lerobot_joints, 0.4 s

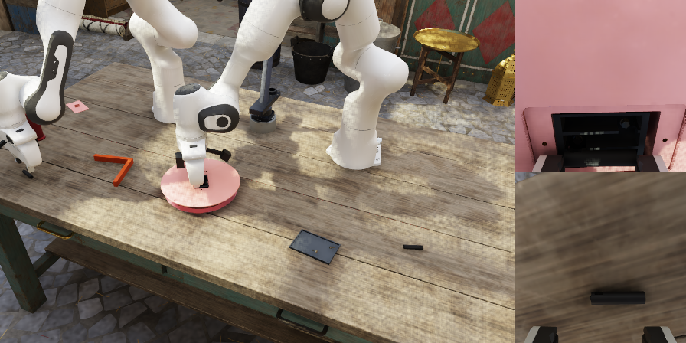R joints -2 32 -16 121 18 29 -13, 603 -540 817, 1 0 -100, -30 -95 0, 57. L joints 33 29 12 126 -20 26 6, 436 -35 811, 4 3 -100, 83 56 5, 48. Camera 1332 540 1603, -74 -31 -59, -40 92 2
{"right_j1.pos": -1.6, "right_j2.pos": 31.6, "right_j3.pos": -15.7, "right_j4.pos": 121.3, "right_j5.pos": 17.9, "right_j6.pos": 28.9, "right_j7.pos": -12.6, "right_grip.pos": 72, "left_j1.pos": 32.9, "left_j2.pos": 29.3, "left_j3.pos": 12.3, "left_j4.pos": 126.4, "left_j5.pos": -20.4, "left_j6.pos": 25.9, "left_j7.pos": 6.3, "left_grip.pos": 60}

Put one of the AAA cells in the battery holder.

{"right_j1.pos": -1.6, "right_j2.pos": 31.6, "right_j3.pos": -15.7, "right_j4.pos": 121.3, "right_j5.pos": 17.9, "right_j6.pos": 28.9, "right_j7.pos": -12.6, "right_grip.pos": 72, "left_j1.pos": 30.3, "left_j2.pos": 30.0, "left_j3.pos": 14.6, "left_j4.pos": 126.3, "left_j5.pos": -17.8, "left_j6.pos": 25.8, "left_j7.pos": 3.4, "left_grip.pos": 55}
